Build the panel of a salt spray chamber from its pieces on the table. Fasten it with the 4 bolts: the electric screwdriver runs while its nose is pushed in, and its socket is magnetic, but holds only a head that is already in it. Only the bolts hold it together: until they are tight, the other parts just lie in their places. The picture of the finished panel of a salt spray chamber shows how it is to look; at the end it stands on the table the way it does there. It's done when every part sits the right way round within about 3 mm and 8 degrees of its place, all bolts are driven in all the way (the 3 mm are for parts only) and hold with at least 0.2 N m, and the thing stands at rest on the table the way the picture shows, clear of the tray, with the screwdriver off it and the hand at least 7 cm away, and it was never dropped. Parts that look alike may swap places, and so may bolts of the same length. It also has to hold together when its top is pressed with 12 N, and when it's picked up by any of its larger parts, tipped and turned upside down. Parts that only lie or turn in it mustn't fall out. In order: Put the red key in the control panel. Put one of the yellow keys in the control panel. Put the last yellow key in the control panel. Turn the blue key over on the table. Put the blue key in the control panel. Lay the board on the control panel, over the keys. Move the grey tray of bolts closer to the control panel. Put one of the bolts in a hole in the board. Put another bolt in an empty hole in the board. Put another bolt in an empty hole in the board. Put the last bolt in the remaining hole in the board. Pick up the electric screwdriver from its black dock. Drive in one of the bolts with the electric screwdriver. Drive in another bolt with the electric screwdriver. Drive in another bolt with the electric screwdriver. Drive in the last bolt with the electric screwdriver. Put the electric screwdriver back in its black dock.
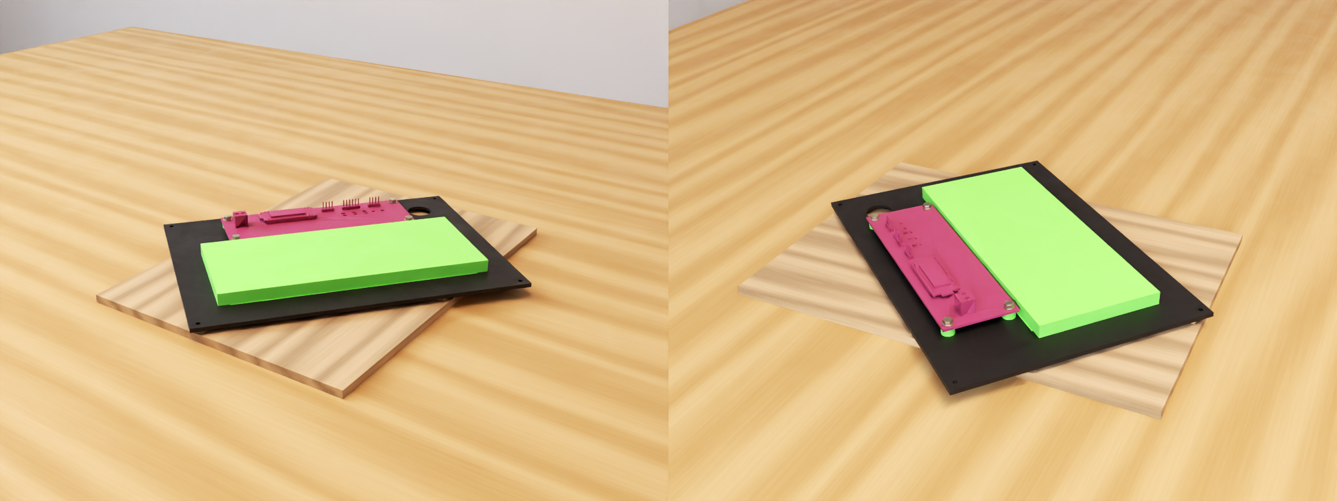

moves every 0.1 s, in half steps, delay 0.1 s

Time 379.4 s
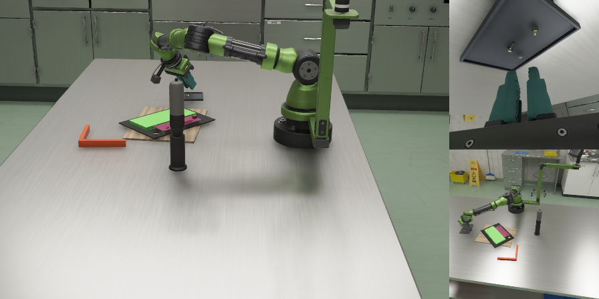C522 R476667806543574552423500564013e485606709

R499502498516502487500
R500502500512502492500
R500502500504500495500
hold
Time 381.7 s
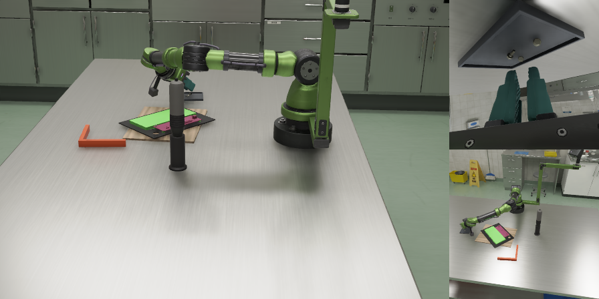C522 R476667806551560561423500564013e484616705

R502520504
R503516501500500500497
R503510501500500500509
hold
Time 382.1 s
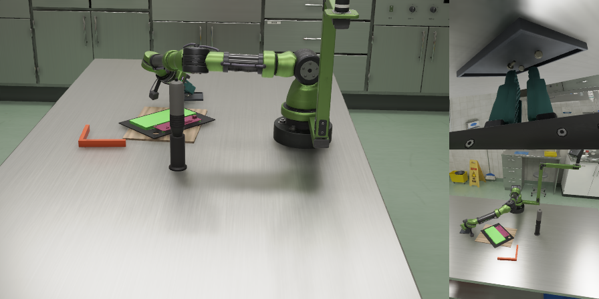C522 R476671806551560561423500564013e484617705

R500502500500500500497
hold
R500500500500500500497
hold
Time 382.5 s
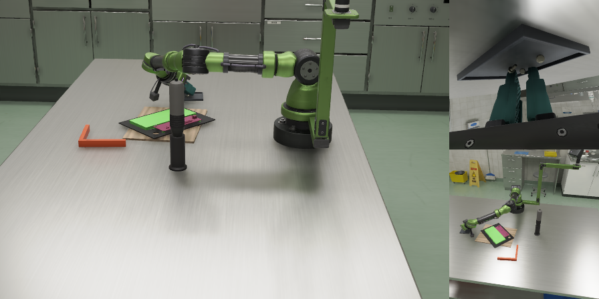C522 R476671806551560561423500564012e484618705

hold
R500500500500500500497
R500500500500500500497
hold
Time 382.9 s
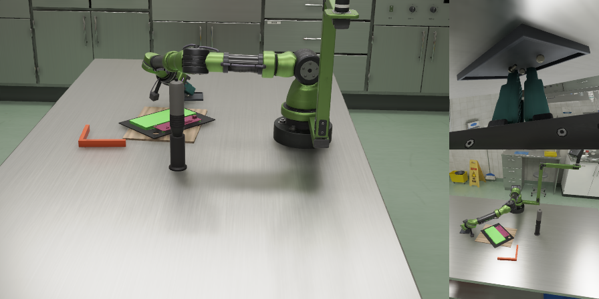C522 R476671806551560561423500564009e484618705

hold
hold
hold
hold
